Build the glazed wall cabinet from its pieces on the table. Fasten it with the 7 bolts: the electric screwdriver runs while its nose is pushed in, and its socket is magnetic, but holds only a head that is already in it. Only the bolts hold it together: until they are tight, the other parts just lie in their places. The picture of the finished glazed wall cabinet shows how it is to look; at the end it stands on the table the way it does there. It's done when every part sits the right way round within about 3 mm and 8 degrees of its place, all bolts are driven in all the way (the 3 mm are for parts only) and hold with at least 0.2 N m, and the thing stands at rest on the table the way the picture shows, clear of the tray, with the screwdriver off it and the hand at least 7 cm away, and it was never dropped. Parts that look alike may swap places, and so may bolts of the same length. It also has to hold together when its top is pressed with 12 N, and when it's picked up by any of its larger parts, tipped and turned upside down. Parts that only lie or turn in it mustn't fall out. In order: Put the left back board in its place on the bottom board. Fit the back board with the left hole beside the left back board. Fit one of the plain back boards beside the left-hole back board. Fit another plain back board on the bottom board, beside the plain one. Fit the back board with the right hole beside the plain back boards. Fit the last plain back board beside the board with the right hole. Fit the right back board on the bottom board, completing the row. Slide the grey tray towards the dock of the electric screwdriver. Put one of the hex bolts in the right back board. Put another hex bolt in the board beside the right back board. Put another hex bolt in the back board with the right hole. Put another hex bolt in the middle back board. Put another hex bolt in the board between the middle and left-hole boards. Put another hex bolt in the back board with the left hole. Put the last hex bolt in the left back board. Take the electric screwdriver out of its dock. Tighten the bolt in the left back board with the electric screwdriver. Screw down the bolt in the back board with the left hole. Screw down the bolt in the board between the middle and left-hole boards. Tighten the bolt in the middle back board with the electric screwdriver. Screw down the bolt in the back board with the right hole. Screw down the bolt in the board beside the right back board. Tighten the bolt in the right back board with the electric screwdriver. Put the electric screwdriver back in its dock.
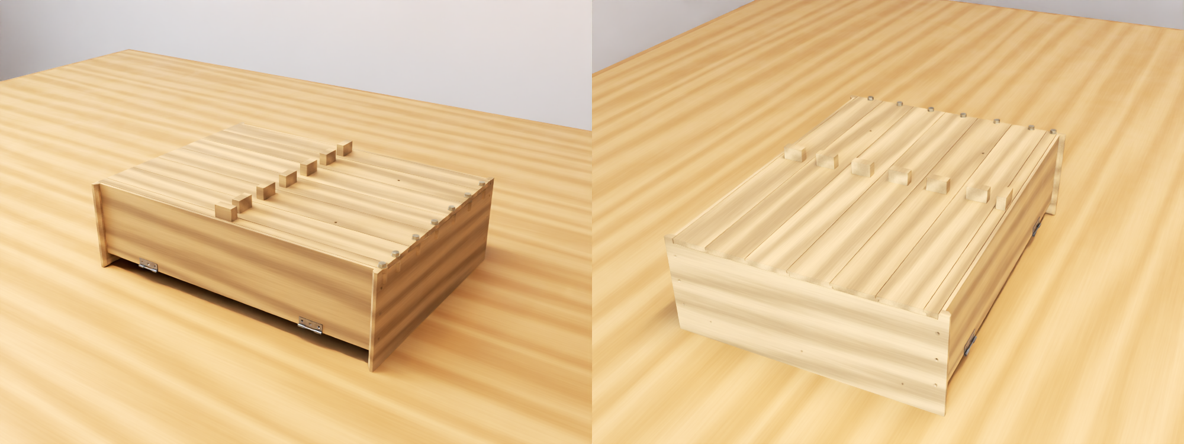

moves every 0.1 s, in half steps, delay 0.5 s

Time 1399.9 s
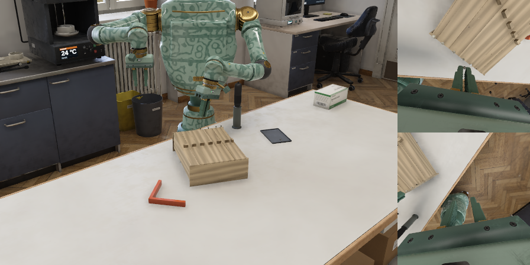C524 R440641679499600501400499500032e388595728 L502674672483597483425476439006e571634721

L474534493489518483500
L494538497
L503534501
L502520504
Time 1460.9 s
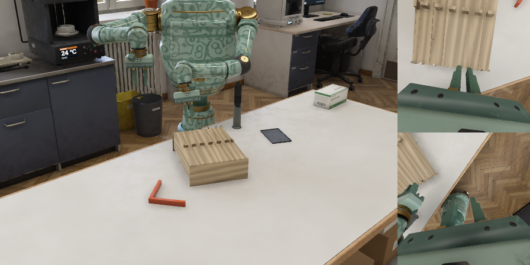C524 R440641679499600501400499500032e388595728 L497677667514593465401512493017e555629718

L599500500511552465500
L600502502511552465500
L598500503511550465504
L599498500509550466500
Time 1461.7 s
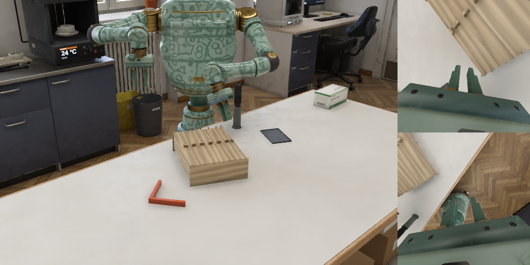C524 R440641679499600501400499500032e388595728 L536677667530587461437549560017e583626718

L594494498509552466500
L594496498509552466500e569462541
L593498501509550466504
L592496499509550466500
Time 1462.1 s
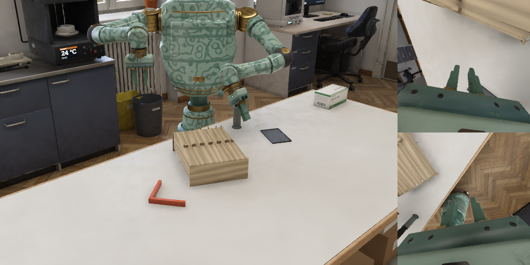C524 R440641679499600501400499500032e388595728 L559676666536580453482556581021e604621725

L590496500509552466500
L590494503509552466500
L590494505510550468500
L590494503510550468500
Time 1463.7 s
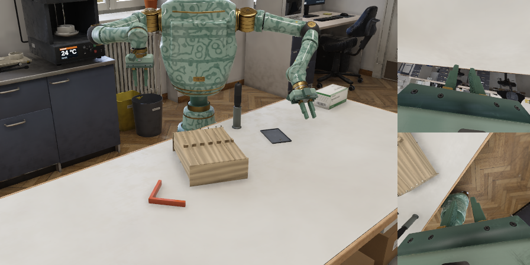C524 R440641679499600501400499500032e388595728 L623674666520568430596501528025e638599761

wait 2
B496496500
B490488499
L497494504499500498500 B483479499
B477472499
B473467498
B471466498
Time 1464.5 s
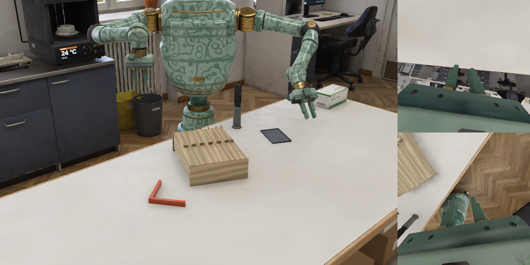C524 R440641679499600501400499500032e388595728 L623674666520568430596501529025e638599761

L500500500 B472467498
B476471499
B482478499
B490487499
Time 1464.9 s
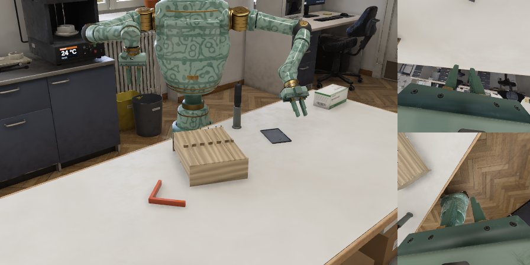C524 R430641688499600501400499500032e380595735 L613674674520568429596501528025e629599767

hold
hold
hold
hold
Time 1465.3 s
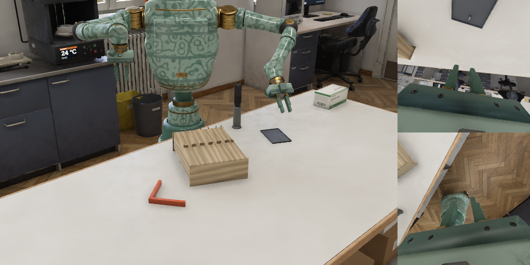C524 R416641699499600501400499501032e365595747 L599673684520568429596501528025e616599778

hold
hold
hold
hold
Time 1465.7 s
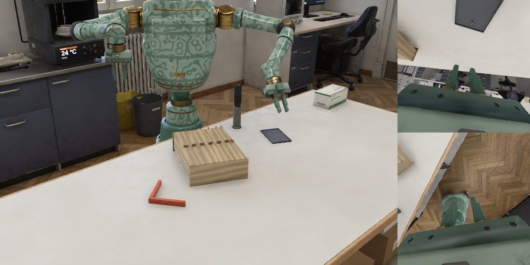C524 R414641700499600501400499501032e362595750 L597674685520568429596501528025e612599780

hold
hold
hold
hold
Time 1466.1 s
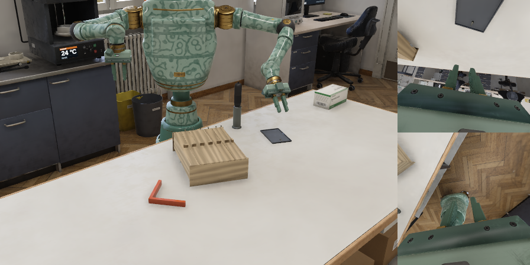C524 R414641701499600501400499501032e362595750 L597674685520568429596501528025e612599780

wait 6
L498510501
L498526501
L499538503
L500546504
L502548504
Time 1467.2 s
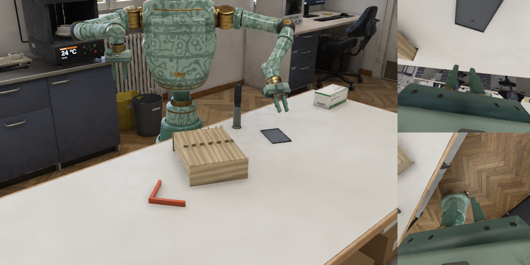C524 R414641701499600501400499501032e362595750 L597674685520568429596501528025e612599780

L501548502
L500546500
L498546501
L499548503
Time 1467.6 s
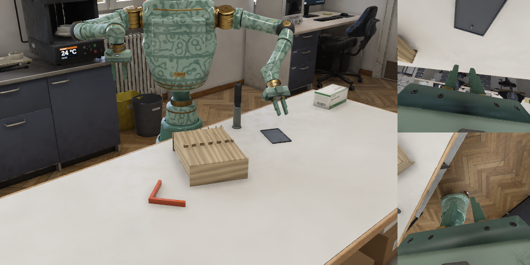C524 R414641701499600501400499501032e362595750 L597680686520568429596501528025e611602778

L501548502
L501544502
L501538502
L501524502
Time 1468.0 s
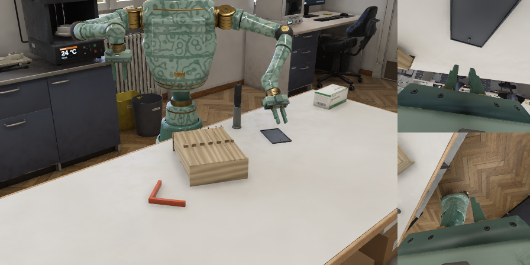C524 R414641701499600501400499501032e362595750 L597689686520568429596501528025e609606775

L499510503
hold
hold
hold
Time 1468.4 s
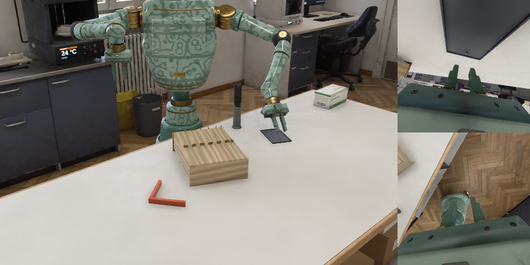C524 R414641701499600501400499501032e362595750 L597701686520568429596501528025e606613772

hold
hold
hold
hold
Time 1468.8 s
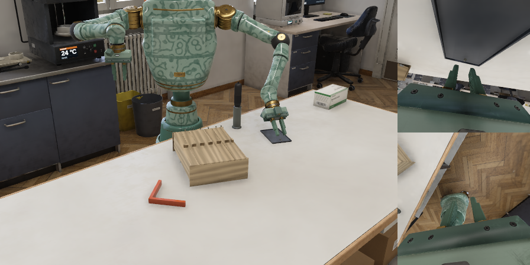C524 R414641701499600501400499501032e362595750 L597703686520568429596501528025e605614772

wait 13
L500502500500502500490
L501508497500506500500
L499516498500508500493
L500518500500508500500
L498516501
L500512500500502500500
L500508500
hold
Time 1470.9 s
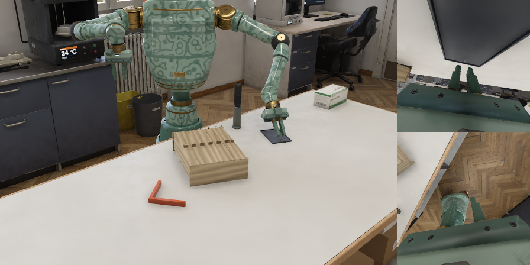C524 R414641701499600501400499501032e362595750 L597704686518568429597501525014e605614772

L500502500
hold
hold
hold
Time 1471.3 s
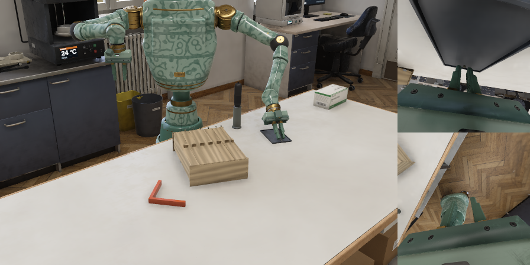C524 R414641701499600501400499501032e362595750 L597708686516568428598501522014e604617771

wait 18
L501500502500500500486
hold
hold
hold
L500492500
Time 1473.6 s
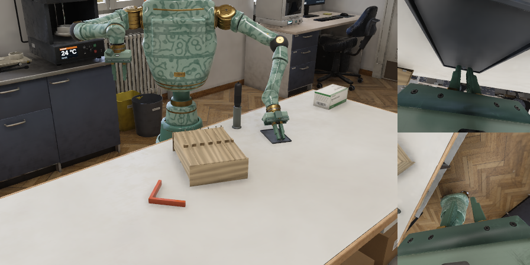C524 R414641701499600501400499501032e362595750 L597708685516568428598501522014e603617771

L500478500
L496456500499498503500
L487436498497492508500
L469426493496482518500
L447422489493470531500
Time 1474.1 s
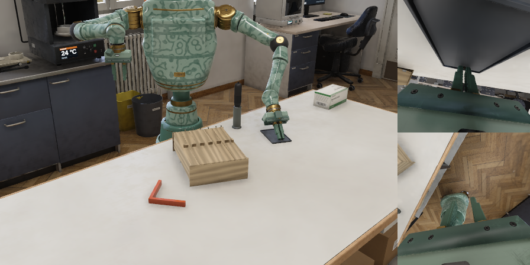C524 R414641701499600501400499501032e362595750 L597708686516568428598501522006e604617771

L432422486492460540500e504478495
L429426485489458544500
L425428483489456544500
L424430483489456544500
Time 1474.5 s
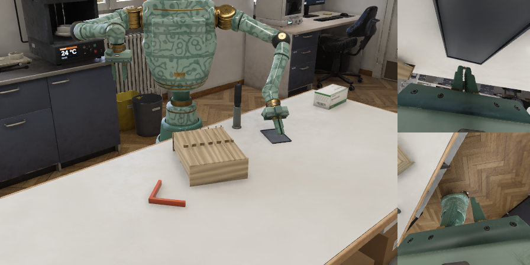C524 R414641701499600501400499501032e362595750 L596700685516568428597503525006e606612773

L420432485489456544500
L418438486489454544500
L421444487491456543500e475506457
L427452486493460542500
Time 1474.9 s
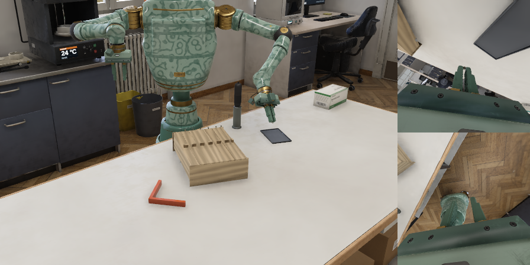C524 R414641701499600501400499501032e362595750 L581682683517568429579534551006e608607772

L437460488494464537500
L448470491495468530500
L449474493494470528500
L439478491494468532500
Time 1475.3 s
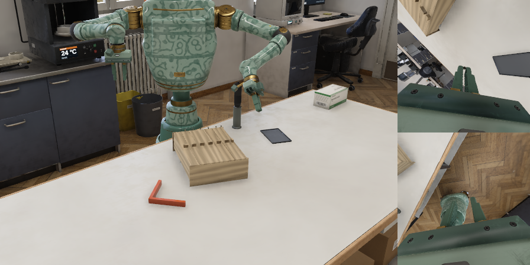C524 R414641701499600501400499501032e362595750 L566669680518568429549557567006e605608768

L430480487494462537500
L424482483494456539500
L422486484494456541500
L423490486494456539500
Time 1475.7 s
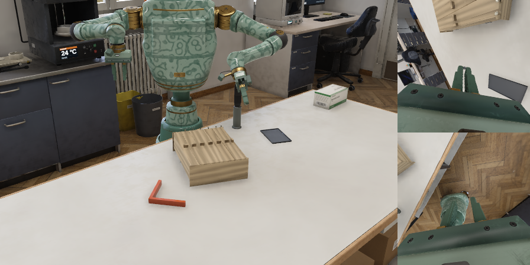C524 R414641701499600501400499501032e362595750 L552660677518570431508569572006e598610758

L433496488493462535500
L443500489495468530500e449512472
L445506490497470529500
L441508490497468529500
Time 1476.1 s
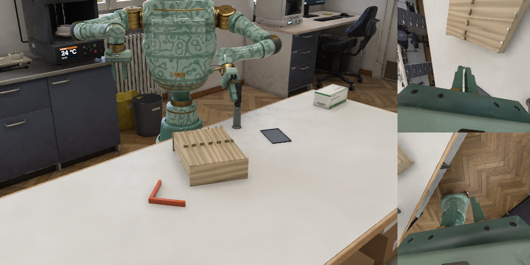C524 R414641701499600501400499501032e362595750 L538656675518572433474569567006e590614750

L432516490497462533500
L419524488497456538500
L409530486496452540500
L406536484495450539500
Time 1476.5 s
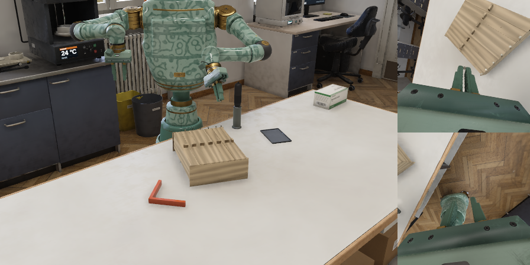C524 R414641701499600501400499501032e362595750 L523655671518575436436558550006e574619742

L406544484497450538500
L408550485497452538500e402514497
L418556489498456535500
L429558490498462530500
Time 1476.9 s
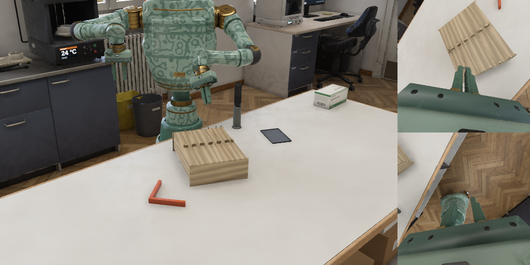C524 R414641701499600501400499501032e362595750 L509659669517578440415542530006e563624738

L451556492498472522500
L478554496498486513500
L495544498
L502528499
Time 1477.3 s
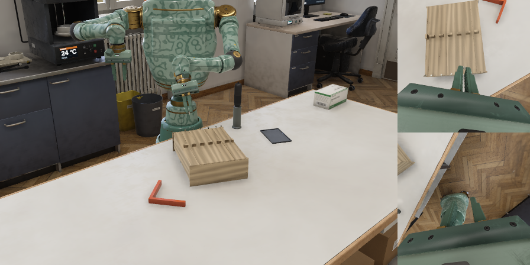C524 R414641701499600501400499501032e362595750 L490668666516582445401516495006e540628736

L500512500
hold
L500500500
hold
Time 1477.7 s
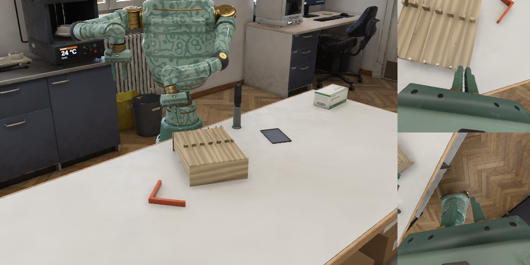C524 R414641701499600501400499501032e362595750 L479682664515584448404500473006e526630739

hold
hold
hold
hold
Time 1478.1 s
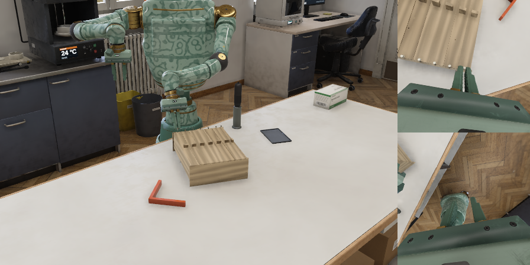C524 R414641701499600501400499501032e362595750 L479685664514584447403500474006e526631739

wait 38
L499502503
L499504503503500501500
L501504502
L501502502
L501502502
hold
hold
hold
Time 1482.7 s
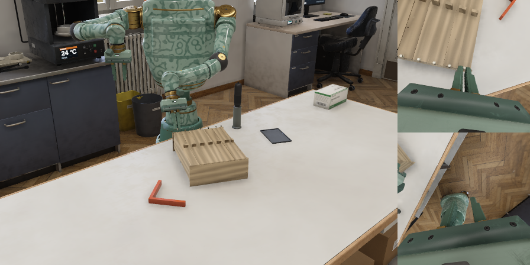C524 R414641701499600501400499501032e362595750 L478685664514584448403500474006e526631739

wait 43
L501500502
L500500504
hold
L500500500
L502500499
hold
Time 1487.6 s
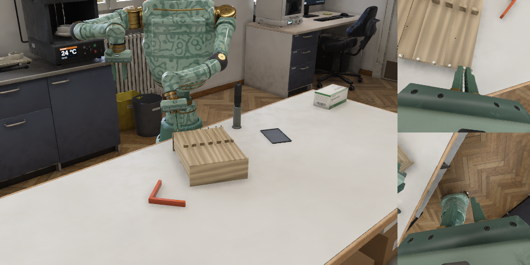C524 R414641701499600501400499501032e362595750 L478686664514585448403500474006e526631739

L500500500
hold
L500500500
hold
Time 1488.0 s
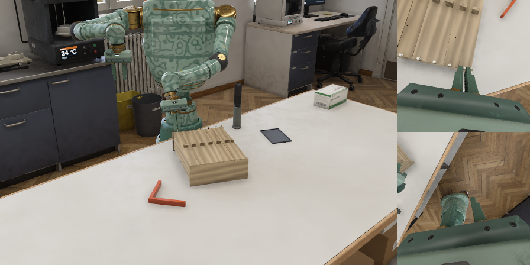C524 R414641701499600501400499501032e362595750 L479686664514585448403500474006e526631739

L502500499
hold
hold
L499500503
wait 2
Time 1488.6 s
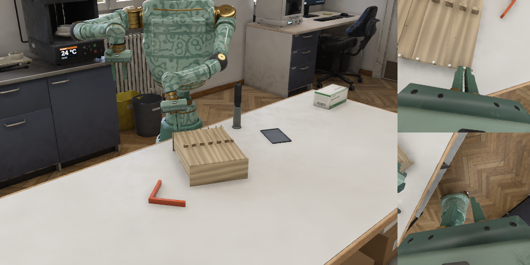C524 R414641701499600501400499501032e362595750 L479686664514585448403500474006e526631739

L501500502
L501502502
hold
L501502502
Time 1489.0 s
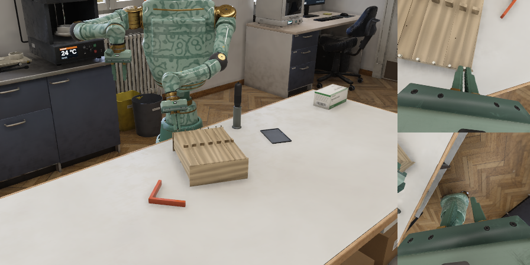C524 R414641701499600501400499501032e362595750 L479687664514585448403500474006e526631739

L501504502
L501504502
L499502503
L499502503
L500502500
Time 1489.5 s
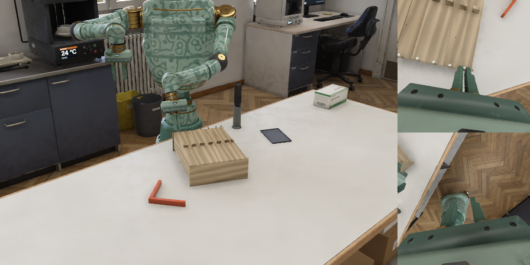C524 R414641701499600501400499501032e362595750 L479687664514585448403500474006e526631740

hold
L503500501
hold
L501500502
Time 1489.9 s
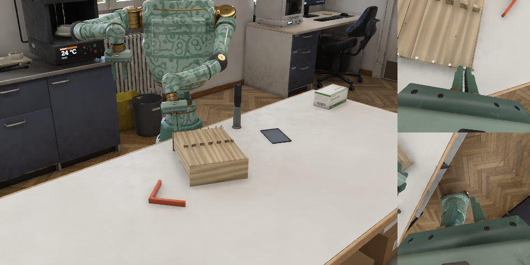C524 R414641701499600501400499501032e362595750 L479688664514585448403500474006e526632740

hold
hold
hold
hold
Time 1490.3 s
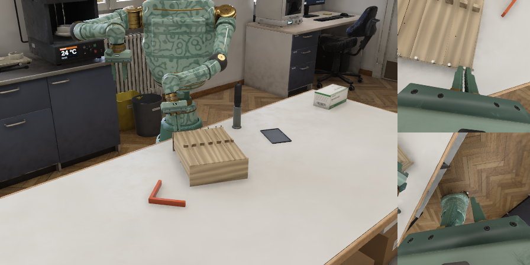C524 R414641701499600501400499501032e362595750 L479688664513585448403500474006e526632740

hold
hold
hold
L503500501
